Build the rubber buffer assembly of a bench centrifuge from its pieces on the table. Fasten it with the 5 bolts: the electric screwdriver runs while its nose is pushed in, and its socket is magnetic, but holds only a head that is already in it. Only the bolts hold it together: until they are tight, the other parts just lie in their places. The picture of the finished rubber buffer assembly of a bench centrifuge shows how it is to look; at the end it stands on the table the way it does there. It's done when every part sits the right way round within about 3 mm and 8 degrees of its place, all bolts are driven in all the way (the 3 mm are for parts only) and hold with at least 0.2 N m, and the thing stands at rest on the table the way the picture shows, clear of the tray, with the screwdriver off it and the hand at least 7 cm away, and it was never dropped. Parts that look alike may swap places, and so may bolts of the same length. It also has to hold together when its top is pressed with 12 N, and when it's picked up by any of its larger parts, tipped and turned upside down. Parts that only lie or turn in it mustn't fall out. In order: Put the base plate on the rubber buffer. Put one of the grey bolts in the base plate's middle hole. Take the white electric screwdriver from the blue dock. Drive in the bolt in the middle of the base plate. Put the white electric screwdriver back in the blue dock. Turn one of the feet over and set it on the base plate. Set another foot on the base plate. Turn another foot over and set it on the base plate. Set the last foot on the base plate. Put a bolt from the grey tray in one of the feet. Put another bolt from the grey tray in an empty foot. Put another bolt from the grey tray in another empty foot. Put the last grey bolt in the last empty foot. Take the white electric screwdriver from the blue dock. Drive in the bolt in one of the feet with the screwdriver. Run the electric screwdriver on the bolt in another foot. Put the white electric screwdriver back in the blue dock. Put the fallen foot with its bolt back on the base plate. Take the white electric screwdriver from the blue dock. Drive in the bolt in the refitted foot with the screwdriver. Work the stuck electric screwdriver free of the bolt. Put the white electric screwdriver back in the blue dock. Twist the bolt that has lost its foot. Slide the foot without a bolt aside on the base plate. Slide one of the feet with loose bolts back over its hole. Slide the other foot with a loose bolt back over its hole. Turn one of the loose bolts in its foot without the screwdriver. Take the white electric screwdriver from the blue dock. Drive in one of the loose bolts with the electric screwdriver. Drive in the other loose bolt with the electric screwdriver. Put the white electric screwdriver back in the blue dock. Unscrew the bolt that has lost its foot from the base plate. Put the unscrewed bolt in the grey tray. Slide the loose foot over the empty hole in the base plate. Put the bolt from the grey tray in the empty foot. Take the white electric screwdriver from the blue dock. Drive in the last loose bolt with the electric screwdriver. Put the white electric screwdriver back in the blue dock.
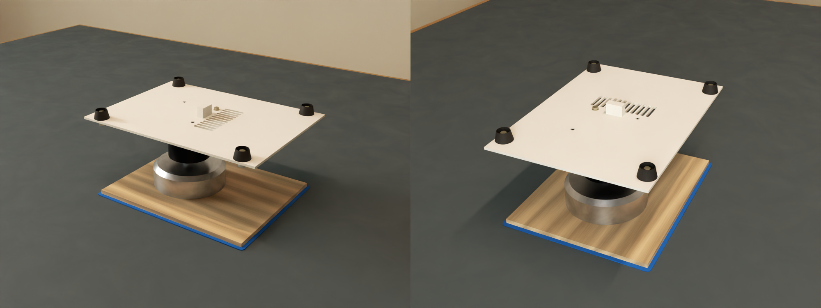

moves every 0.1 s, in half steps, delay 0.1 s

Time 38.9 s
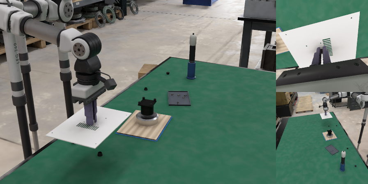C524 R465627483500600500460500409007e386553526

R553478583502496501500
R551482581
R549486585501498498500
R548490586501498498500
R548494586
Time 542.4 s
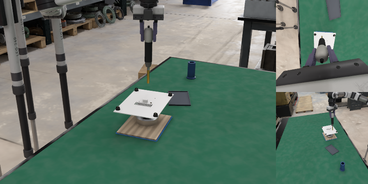C524 R511591571499600500599501486034e423550566

R590492460498528499500
R570498470498520499500
R547502481498512499500
R526502489
hold
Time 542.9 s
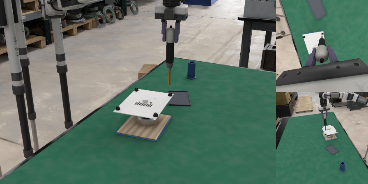C524 R527590564499600499596501471034e439550572

hold
hold
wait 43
R500502503
R502512504
R501524506
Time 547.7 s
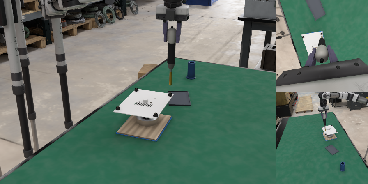C524 R528591565500600499596500471034e439550572

R504532505
R502530504
R502520501
R500510500
hold
